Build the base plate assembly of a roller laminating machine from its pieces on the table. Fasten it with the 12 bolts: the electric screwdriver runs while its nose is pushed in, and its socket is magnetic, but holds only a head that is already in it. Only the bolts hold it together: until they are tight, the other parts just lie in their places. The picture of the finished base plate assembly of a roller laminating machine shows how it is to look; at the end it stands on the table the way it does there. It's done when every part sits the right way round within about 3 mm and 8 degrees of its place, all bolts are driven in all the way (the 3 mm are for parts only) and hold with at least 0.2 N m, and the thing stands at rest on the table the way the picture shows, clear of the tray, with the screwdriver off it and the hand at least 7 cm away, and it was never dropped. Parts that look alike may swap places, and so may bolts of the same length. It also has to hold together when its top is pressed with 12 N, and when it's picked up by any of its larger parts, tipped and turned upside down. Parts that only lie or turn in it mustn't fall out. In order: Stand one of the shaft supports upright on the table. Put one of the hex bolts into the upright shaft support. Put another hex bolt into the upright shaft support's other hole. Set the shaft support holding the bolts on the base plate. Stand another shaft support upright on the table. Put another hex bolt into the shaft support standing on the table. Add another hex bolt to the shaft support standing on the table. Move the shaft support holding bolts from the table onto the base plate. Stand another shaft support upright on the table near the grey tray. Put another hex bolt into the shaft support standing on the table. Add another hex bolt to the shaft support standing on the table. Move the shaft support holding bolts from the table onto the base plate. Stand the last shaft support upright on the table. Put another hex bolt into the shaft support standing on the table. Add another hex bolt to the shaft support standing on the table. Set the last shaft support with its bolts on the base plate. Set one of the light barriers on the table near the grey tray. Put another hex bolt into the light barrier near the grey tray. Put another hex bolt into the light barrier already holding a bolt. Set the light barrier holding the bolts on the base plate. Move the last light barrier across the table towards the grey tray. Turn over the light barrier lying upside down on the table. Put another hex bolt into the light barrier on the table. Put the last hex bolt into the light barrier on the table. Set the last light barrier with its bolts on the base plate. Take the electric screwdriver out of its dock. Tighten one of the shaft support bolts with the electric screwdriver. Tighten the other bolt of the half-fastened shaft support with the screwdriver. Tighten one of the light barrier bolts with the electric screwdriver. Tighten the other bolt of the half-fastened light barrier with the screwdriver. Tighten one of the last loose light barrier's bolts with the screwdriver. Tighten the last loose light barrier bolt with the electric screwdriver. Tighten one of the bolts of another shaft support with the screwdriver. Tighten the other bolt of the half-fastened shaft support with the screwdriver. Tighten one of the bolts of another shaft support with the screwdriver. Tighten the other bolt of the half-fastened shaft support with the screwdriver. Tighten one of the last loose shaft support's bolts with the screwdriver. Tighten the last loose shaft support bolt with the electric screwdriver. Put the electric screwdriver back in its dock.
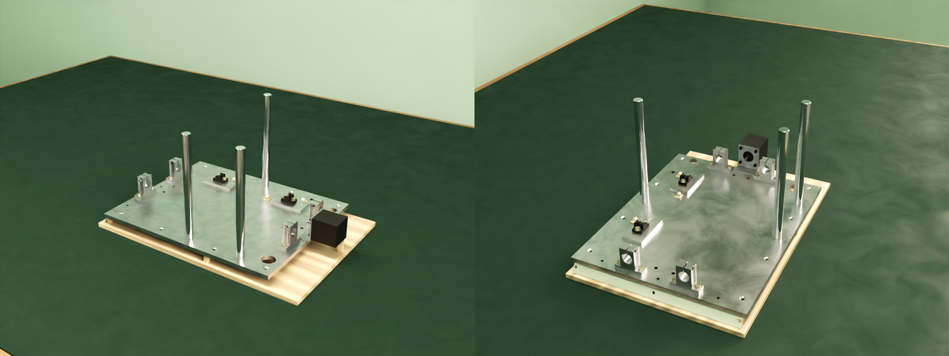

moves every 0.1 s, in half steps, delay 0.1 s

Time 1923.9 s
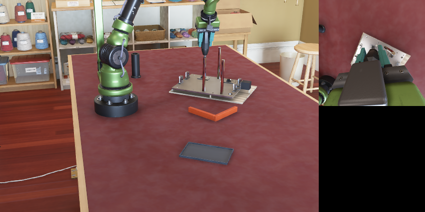C522 R551612706495593537599500514037e489534650

hold
hold
hold
hold
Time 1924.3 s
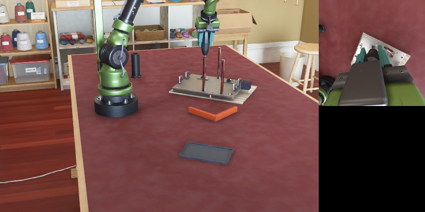C522 R551612706495593537599500514037e489534650

hold
hold
hold
R500502500
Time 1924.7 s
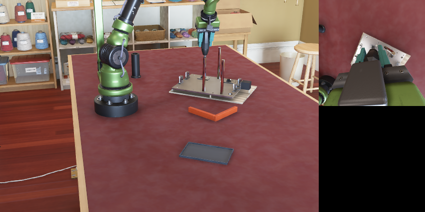C522 R551612706495593537599500514037e489534650

R500506500
R500508500
R500510500
hold
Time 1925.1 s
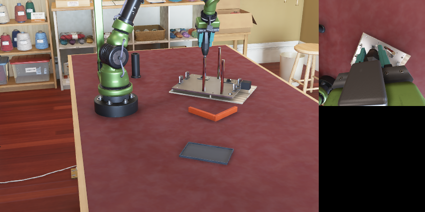C522 R551613706495593537599500514037e490534650

hold
R500508500
hold
hold
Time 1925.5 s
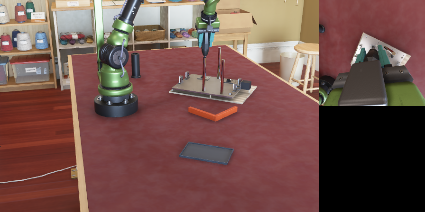C522 R551613706495593537599500514037e490534650

R500508500
R500510500
hold
hold
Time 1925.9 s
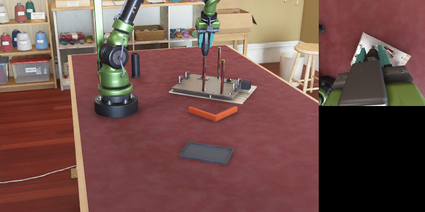C522 R551613706495593537599500514037e490534650

hold
hold
hold
hold
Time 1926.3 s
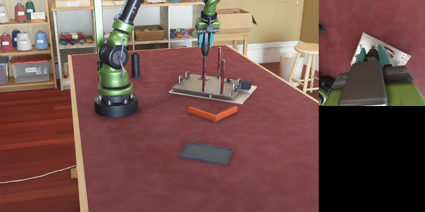C522 R551613706495593537599500514037e490534650

hold
hold
R500510500
hold
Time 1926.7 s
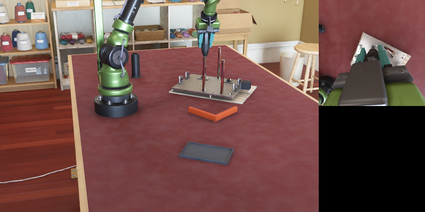C522 R551613706495593537599500514037e490534650

R500508500
hold
hold
hold
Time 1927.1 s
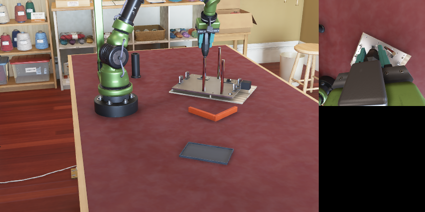C522 R551613706495593537599500514037e490534650

hold
hold
R500508500
hold
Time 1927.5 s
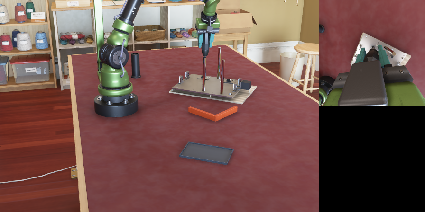C522 R551613706495593537599500514037e490534650

R500510500
hold
hold
hold
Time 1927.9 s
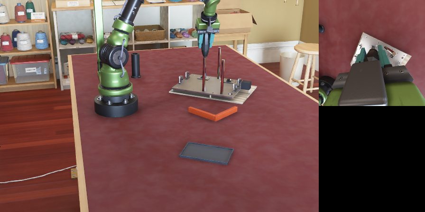C522 R551614706495593537599500514037e490534650

hold
hold
hold
hold
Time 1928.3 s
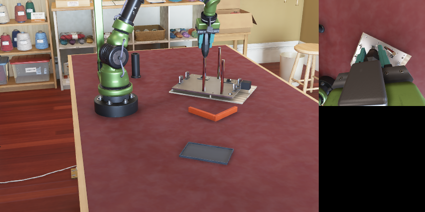C522 R551614706495593537599500514037e490534650

R499510502
hold
hold
hold
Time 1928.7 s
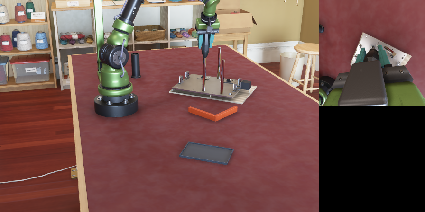C522 R551614707495593537599500514037e490534650

hold
hold
hold
hold
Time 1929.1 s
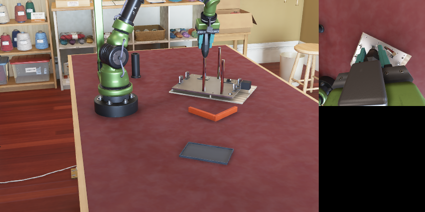C522 R551614707495593537599500514037e490534650

hold
R500508500
hold
hold
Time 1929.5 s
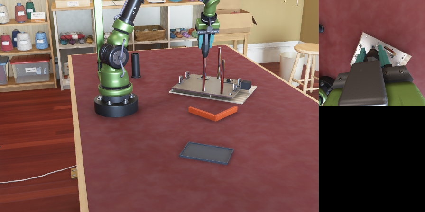C522 R551614706495593537599500515037e490534650

hold
hold
hold
Re479506545
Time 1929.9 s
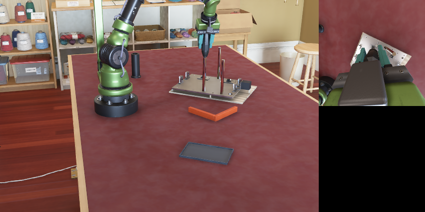C522 R551614706495593537599500514037e490534650

hold
R496508502
hold
hold
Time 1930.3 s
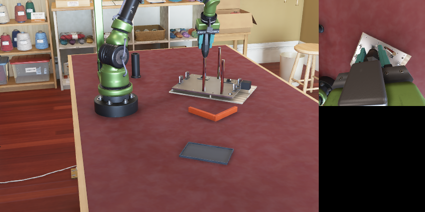C522 R551614706495593537599499514037e487535655

R498506499
R498502499
R498494499
R498484499
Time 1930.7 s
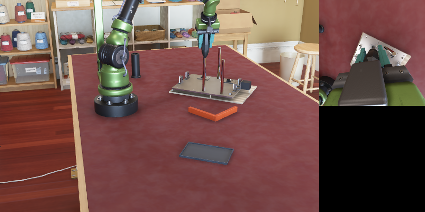C522 R551613706495593538599499514037e487534655

R496474505
R493468512
R489474517
R486482517
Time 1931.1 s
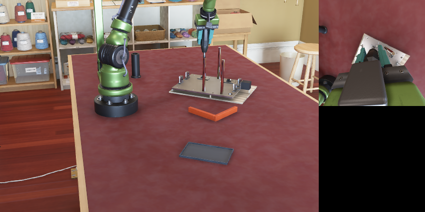C522 R549608709495593537599500514037e485534655

R490492515502500501500
R494500511
R496502505
hold
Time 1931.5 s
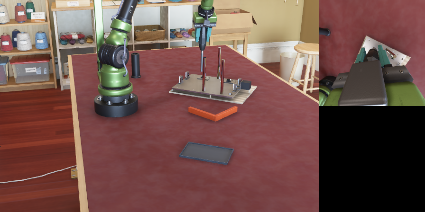C522 R548608711494592538599500514037e485534655

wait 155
R501500498
R501504496
R502506491
R503506490
